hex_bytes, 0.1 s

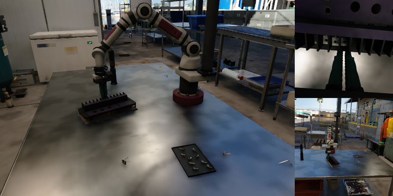R -233 429 984, 0 100 0, -83 0 -55, 4. Camera 480, -1 40 92, 100 2 0

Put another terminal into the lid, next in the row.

800800800800800800E95
